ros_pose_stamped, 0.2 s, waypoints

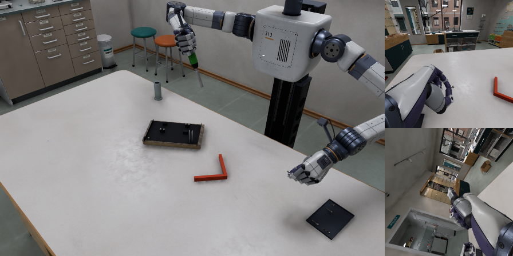R 544 -95 513, 6 95 30, 99 -2 -14, 0, tips 54 100 78, 23 34 62, 5 29 64, -11 31 69, -28 42 75. L 557 333 143, 25 -59 -77, -97 -14 -20, 0, tips 17 -40 105, 19 -52 107, 7 -45 63, -10 -43 56, -22 -42 51. Base. Camera 1298 573 856, -59 -55 -59, -68 74 0
right_pose: {position: {x: 0.5443, y: -0.0953, z: 0.5129}, orientation: {x: -0.461, y: -0.374, z: -0.546, w: 0.591}}
right_gripper: {position: 0.0000}
right_thumb: {thumb_x: 0.0541, thumb_y: 0.1004, thumb_z: 0.0778}
right_index: {index_x: 0.0230, index_y: 0.0340, index_z: 0.0616}
right_middle: {middle_x: 0.0053, middle_y: 0.0289, middle_z: 0.0640}
right_ring: {ring_x: -0.0109, ring_y: 0.0314, ring_z: 0.0695}
right_little: {little_x: -0.0281, little_y: 0.0416, little_z: 0.0747}
left_pose: {position: {x: 0.5570, y: 0.3335, z: 0.1435}, orientation: {x: 0.690, y: -0.640, z: 0.309, w: 0.140}}
left_gripper: {position: 0.0000}
left_thumb: {thumb_x: 0.0175, thumb_y: -0.0396, thumb_z: 0.1054}
left_index: {index_x: 0.0191, index_y: -0.0524, index_z: 0.1073}
left_middle: {middle_x: 0.0066, middle_y: -0.0451, middle_z: 0.0626}
left_ring: {ring_x: -0.0100, ring_y: -0.0431, ring_z: 0.0558}
left_little: {little_x: -0.0217, little_y: -0.0419, little_z: 0.0509}
base: {forward: 0.0000, left: 0.0000, turn_left: 0.000}

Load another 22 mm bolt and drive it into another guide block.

right_pose: {position: {x: 0.5530, y: -0.0882, z: 0.5127}, orientation: {x: -0.463, y: -0.355, z: -0.551, w: 0.597}}
right_index: {index_x: 0.0224, index_y: 0.0351, index_z: 0.0612}
right_middle: {middle_x: 0.0052, middle_y: 0.0323, middle_z: 0.0591}
right_ring: {ring_x: -0.0108, ring_y: 0.0331, ring_z: 0.0664}
right_little: {little_x: -0.0283, little_y: 0.0425, little_z: 0.0742}
left_pose: {position: {x: 0.5586, y: 0.3231, z: 0.1447}, orientation: {x: 0.700, y: -0.621, z: 0.324, w: 0.138}}
left_thumb: {thumb_x: 0.0178, thumb_y: -0.0439, thumb_z: 0.1033}
left_index: {index_x: 0.0200, index_y: -0.0492, index_z: 0.1057}
left_middle: {middle_x: 0.0066, middle_y: -0.0444, middle_z: 0.0627}
left_ring: {ring_x: -0.0101, ring_y: -0.0434, ring_z: 0.0556}
left_little: {little_x: -0.0211, little_y: -0.0410, little_z: 0.0516}
